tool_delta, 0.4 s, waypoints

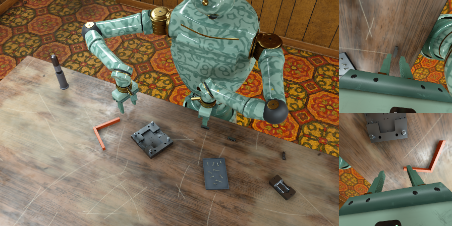R -208 1157 990, 0 100 0, -70 0 -71, 60. L 146 1220 954, 0 100 0, 37 0 93, 24. Base. Camera 1279, -1 77 63, 100 2 0

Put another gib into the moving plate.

R500500499500500500500 L501500507499500501500
